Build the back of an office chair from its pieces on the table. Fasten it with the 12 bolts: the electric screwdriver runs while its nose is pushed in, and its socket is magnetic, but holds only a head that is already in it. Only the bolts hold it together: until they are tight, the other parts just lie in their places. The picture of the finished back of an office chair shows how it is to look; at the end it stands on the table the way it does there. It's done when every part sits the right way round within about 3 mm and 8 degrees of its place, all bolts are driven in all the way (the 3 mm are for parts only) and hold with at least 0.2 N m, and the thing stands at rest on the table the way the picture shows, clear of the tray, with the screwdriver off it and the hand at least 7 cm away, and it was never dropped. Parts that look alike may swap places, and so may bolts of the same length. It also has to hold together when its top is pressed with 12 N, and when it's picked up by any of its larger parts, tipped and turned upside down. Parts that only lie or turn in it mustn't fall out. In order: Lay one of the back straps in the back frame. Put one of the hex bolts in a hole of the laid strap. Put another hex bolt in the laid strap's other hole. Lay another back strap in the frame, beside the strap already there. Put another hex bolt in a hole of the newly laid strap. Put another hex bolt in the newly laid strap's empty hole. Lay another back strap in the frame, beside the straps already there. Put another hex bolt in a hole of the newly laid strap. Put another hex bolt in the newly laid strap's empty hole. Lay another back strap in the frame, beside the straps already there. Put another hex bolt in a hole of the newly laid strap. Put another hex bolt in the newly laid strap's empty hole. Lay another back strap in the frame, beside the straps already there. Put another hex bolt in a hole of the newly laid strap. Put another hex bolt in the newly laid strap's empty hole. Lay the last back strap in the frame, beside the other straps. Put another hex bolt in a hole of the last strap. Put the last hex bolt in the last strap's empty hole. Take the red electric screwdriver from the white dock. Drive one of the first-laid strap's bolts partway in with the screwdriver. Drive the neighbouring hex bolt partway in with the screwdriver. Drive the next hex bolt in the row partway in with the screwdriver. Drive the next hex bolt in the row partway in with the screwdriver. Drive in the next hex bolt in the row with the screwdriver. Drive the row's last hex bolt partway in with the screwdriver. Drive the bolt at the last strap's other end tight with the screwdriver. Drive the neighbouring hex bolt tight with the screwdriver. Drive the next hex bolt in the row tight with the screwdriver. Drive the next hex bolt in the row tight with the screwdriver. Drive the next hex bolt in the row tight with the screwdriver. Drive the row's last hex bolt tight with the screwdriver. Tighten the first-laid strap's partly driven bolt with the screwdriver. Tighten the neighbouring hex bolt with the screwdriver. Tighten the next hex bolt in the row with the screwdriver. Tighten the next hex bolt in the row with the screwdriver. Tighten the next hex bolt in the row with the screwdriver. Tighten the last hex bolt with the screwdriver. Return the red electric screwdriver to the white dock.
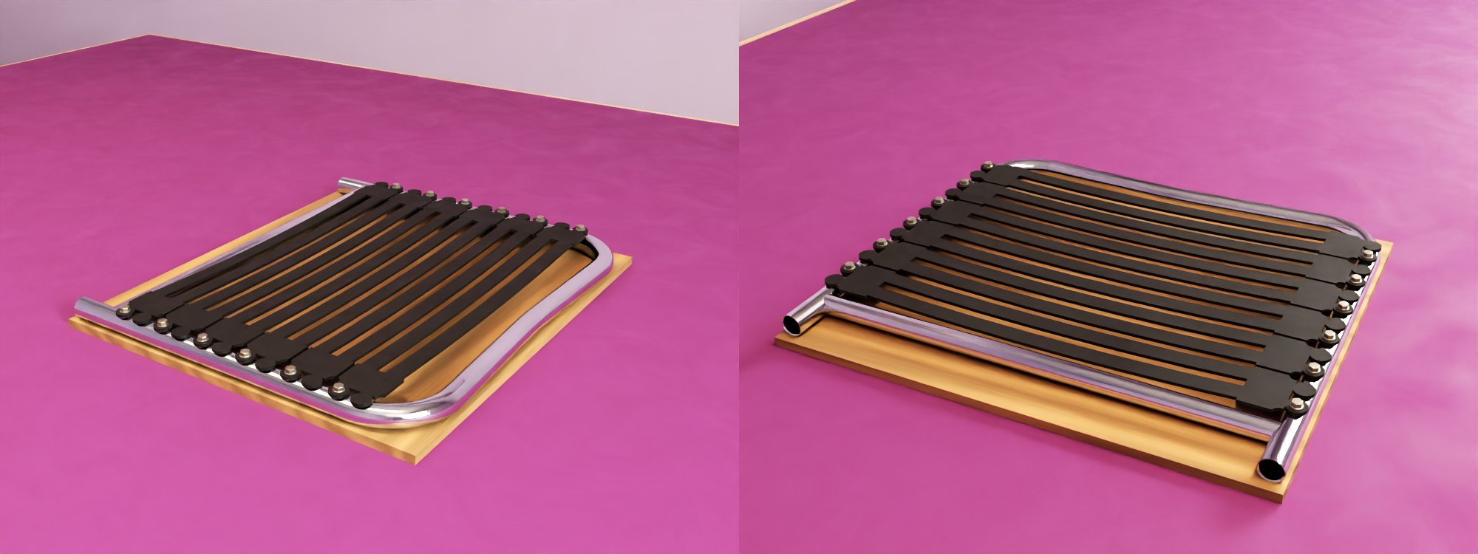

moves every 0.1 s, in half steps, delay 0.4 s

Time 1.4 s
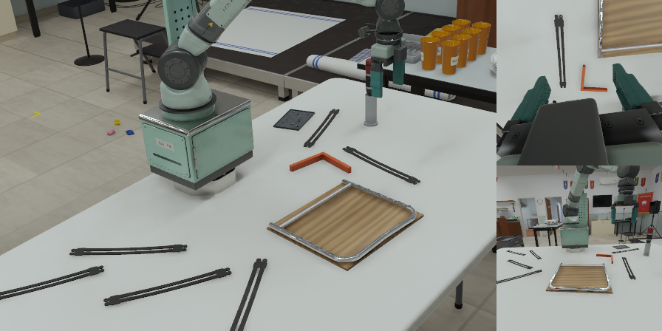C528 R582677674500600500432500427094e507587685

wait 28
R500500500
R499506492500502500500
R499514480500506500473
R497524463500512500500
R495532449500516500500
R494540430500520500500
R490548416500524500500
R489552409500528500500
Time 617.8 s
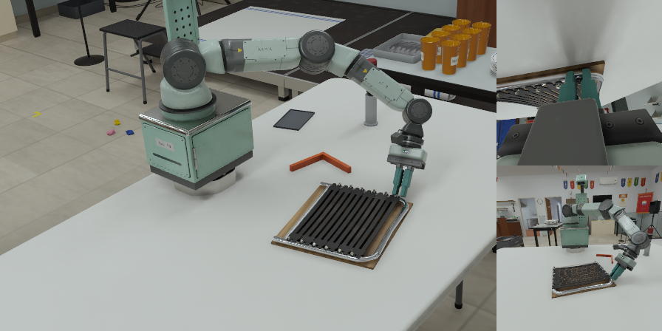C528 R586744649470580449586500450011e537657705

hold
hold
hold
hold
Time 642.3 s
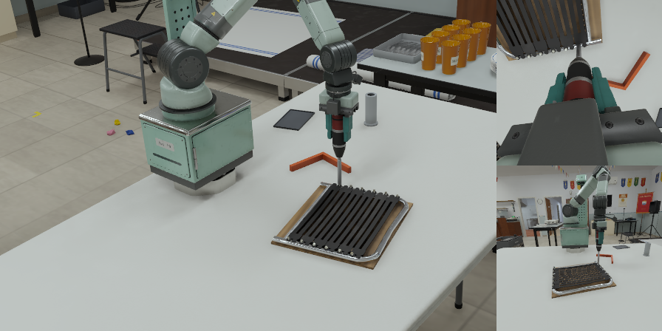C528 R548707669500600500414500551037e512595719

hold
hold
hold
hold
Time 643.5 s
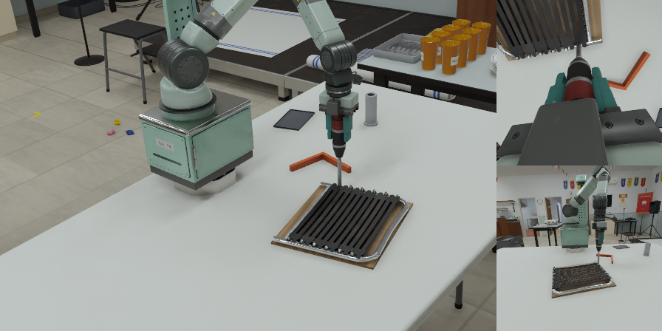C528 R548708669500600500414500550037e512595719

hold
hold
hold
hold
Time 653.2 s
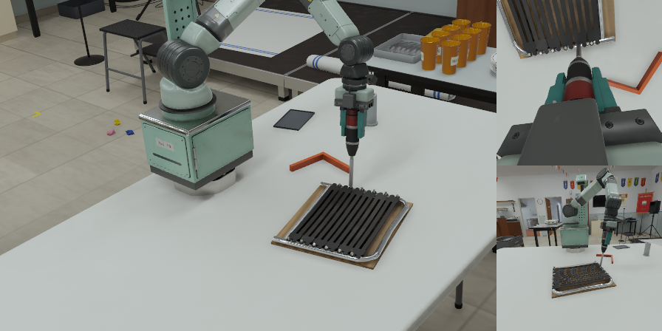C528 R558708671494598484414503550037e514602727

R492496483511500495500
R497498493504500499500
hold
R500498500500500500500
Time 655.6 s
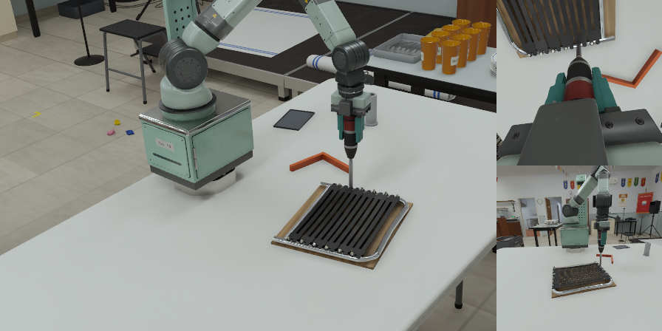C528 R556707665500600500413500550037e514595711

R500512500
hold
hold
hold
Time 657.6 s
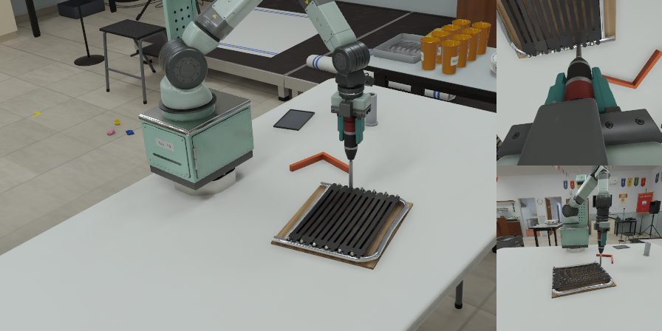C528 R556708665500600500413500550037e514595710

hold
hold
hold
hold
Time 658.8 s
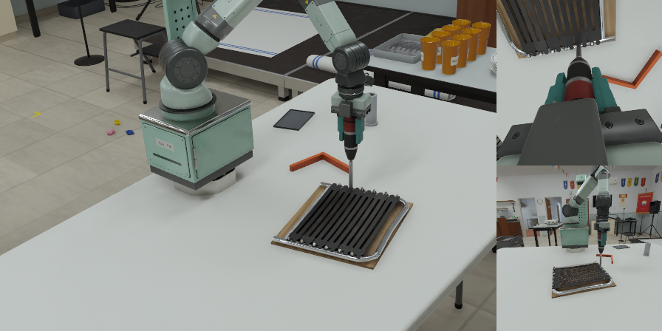C528 R556707665499600500413500549037e514595710

hold
hold
hold
hold
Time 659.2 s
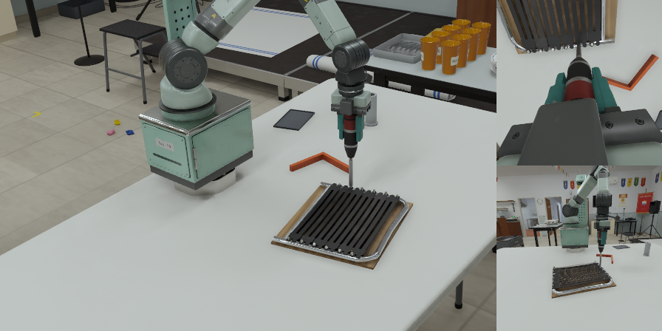C528 R556706665499600500410500544037e513594709

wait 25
R500496500
R500490500500500498500
R498482498501502496500
R497474493499504492500
R497466492498506486500
R497462490499506482500
R497466490498506484500
R497474490498506488500
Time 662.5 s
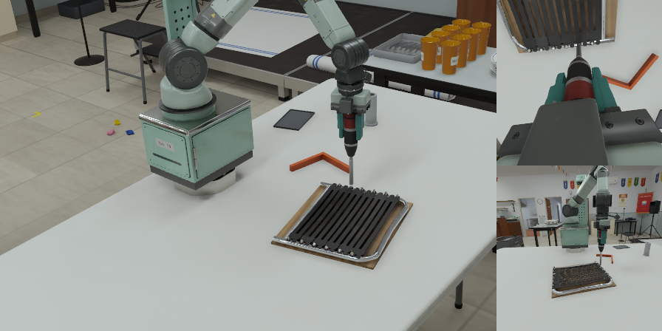C528 R556705665501600500410501544037e512593709

R499482494499504492500
R499492496501502496500
hold
R500498500
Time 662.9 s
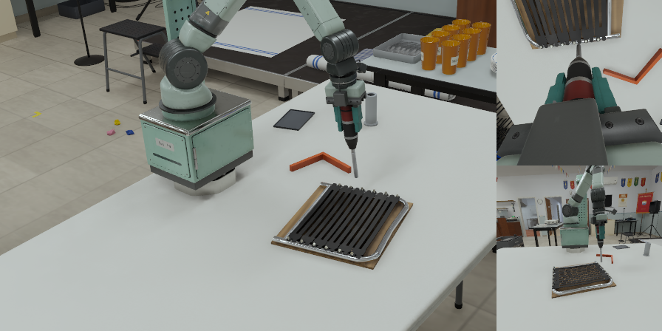C528 R555697662513599498414513549037e504584707

hold
hold
hold
hold
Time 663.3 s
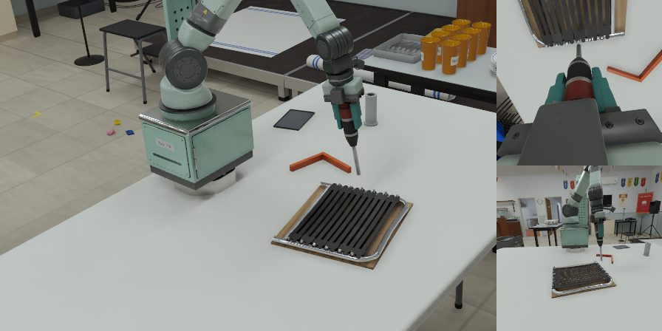C528 R555696662516599498415515550037e503583706

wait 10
R502506500
R506528499
R510552497
R510554497
R504530499
hold
R500498500
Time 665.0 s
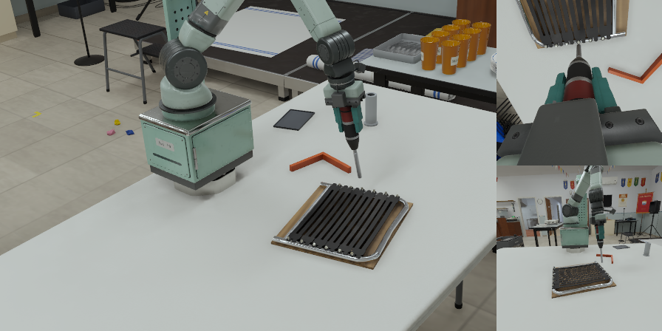C528 R556702662516599498415515550037e507587705

hold
hold
hold
hold
hold
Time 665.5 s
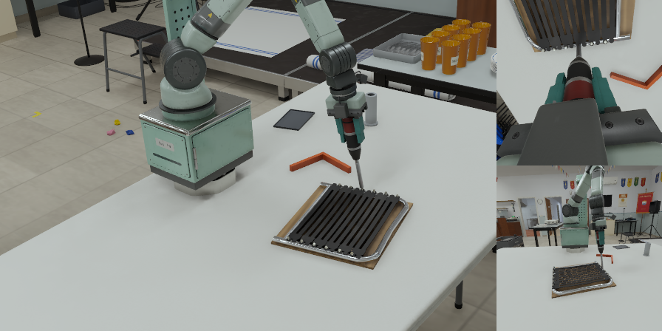C528 R557706661516599498415515550037e509589704

hold
hold
R500500500
R500506500e501500490
R500510500
R500506500
R500504500
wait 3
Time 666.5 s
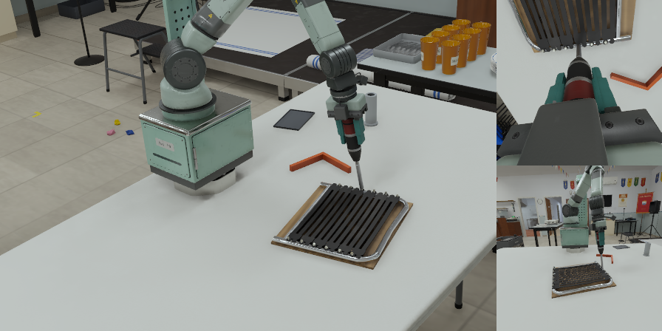C528 R557707661516599498415515550037e510589702

hold
R506502501502500502500
R518502501503500508500
R528500500504498515500
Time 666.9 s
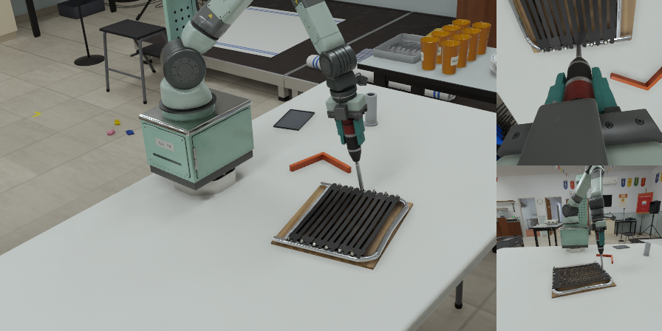C528 R557707661516599498415515550037e510589702

R530498500503498519500
R524498499502500516500e526530504
R514498500501502510500
R506498499
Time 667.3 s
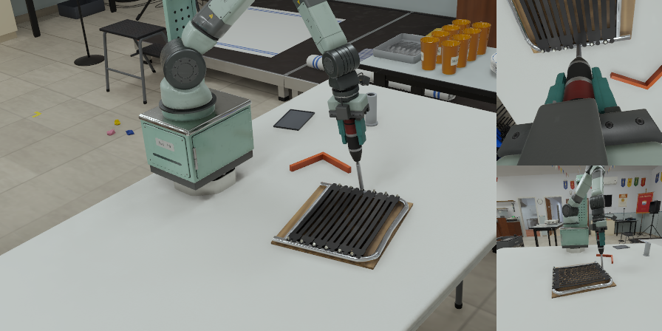C528 R559707661511599499414510550037e513593705

R502498500500500500500
hold
R500498500
hold
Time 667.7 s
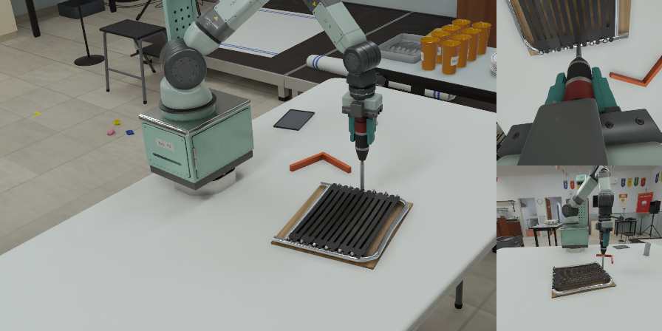C528 R563707661500600500414500551037e517597705

hold
hold
hold
hold
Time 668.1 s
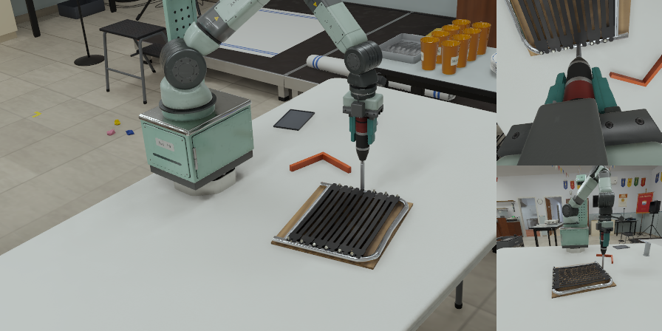C528 R563707661500600500414500550037e517597705

hold
hold
hold
hold
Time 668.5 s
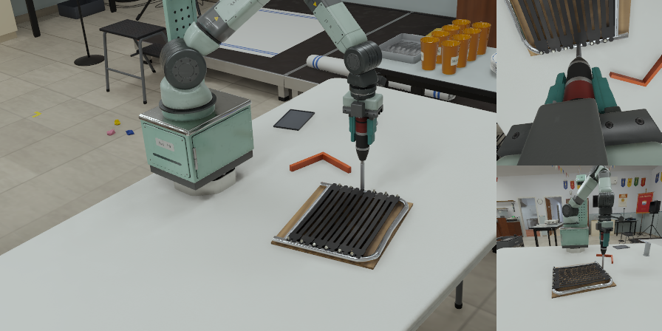C528 R563707661500600500414500550037e517597705

hold
hold
hold
R500502500
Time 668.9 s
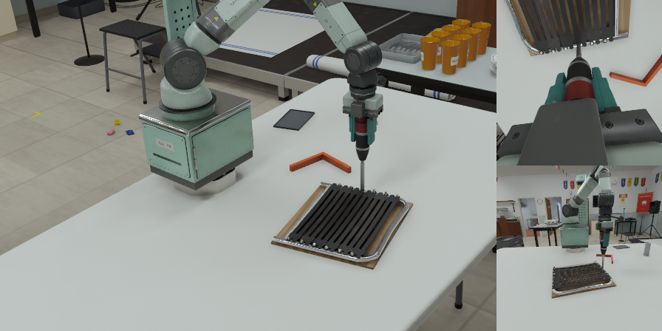C528 R563707661500600500414500550037e517597705

R500506500
R500510500e503502490
R500510500
hold
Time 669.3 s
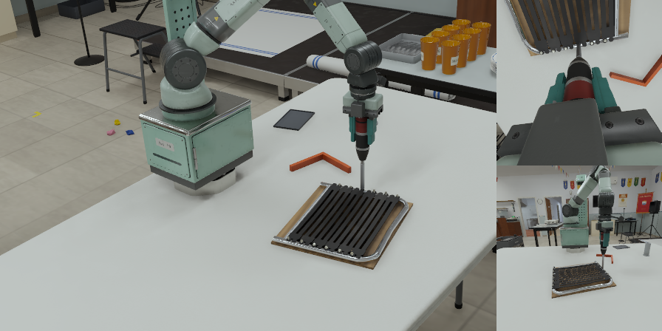C528 R563707661500600500414500550037e517597705

hold
hold
hold
hold
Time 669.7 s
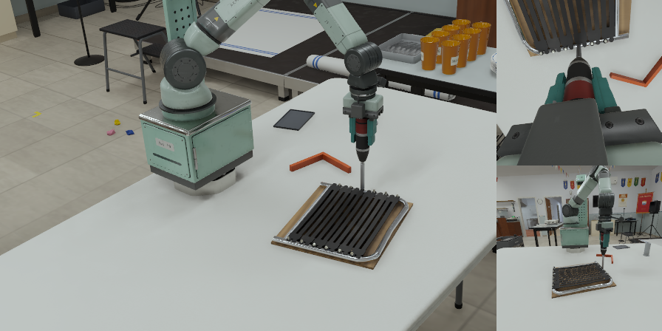C528 R563707661500600500414500550037e517597704

hold
hold
hold
hold
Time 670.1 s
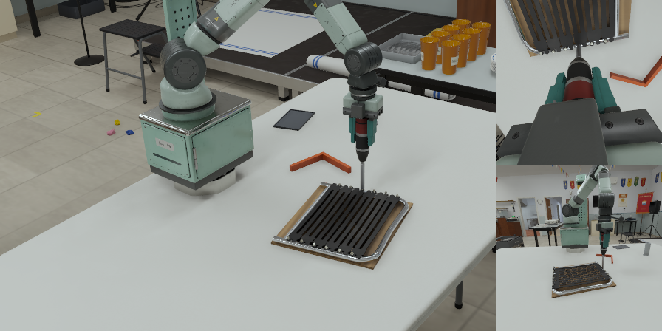C528 R563707661500600500414500550037e517597704

hold
hold
hold
hold
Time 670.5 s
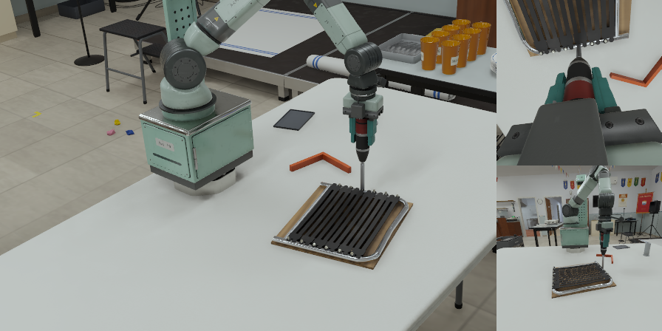C528 R563707661500600500414500550037e517597704

hold
hold
hold
hold
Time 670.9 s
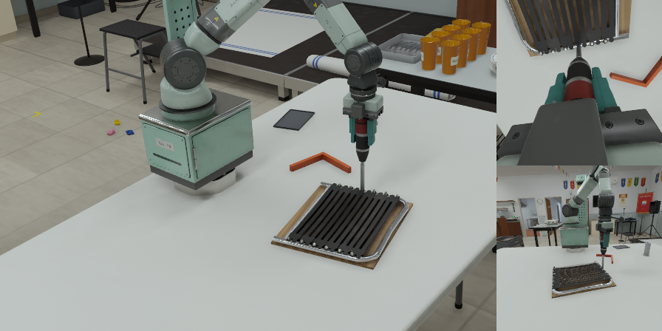C528 R563707661500600500414500550037e517597704

hold
hold
hold
hold
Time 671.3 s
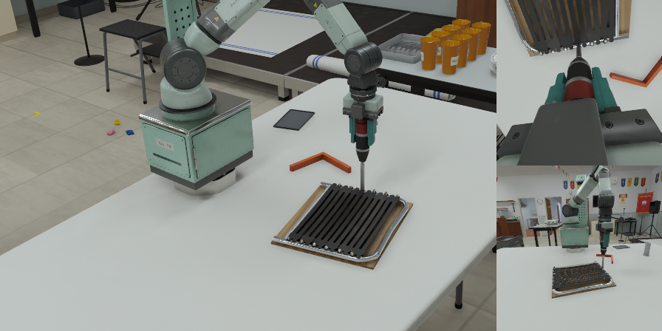C528 R563708661500600500414500550037e517597704

hold
hold
R500502500
R500496500500494500500
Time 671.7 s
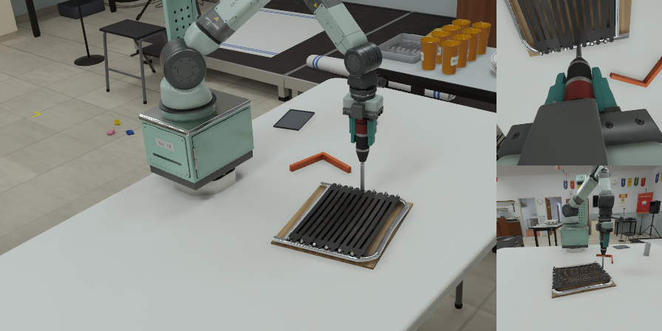C528 R563708661500600500414500550037e517597704

R500490500500488500500
R500488500500488500500
hold
hold
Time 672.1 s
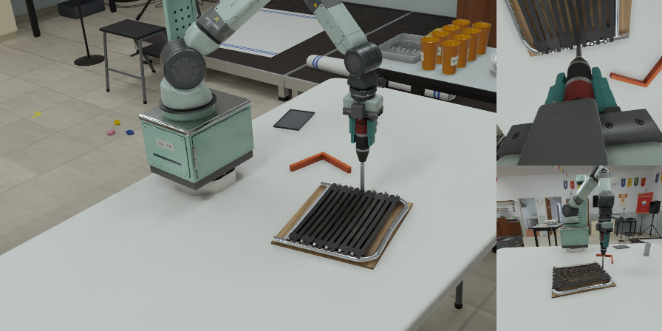C528 R563707661500600500413500550037e517597704

hold
hold
hold
hold
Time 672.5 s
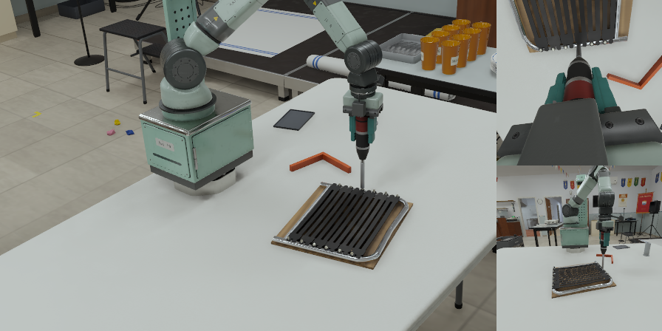C528 R563706661500600500410500544037e516596704

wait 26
R500494500
R502490500
R506480499498502498500
R512470498496504497500
R517464496493506495500
R521462497493508495500
R518466499493508495500
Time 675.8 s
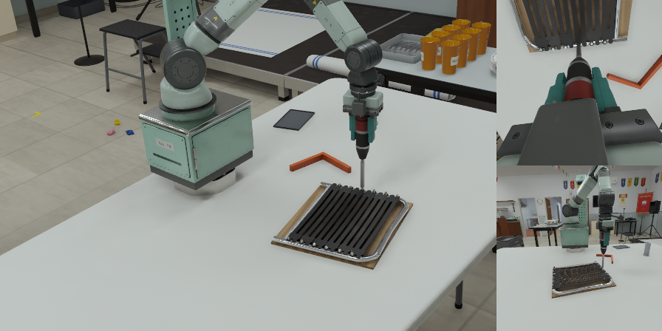C528 R563705661500600500410500544037e515596704

R513476496495506495500
R506486499
hold
R502496500
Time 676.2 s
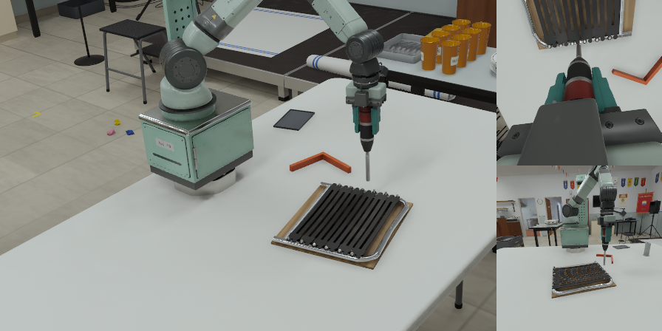C528 R567698660503600495413505549037e513594707

hold
hold
hold
hold
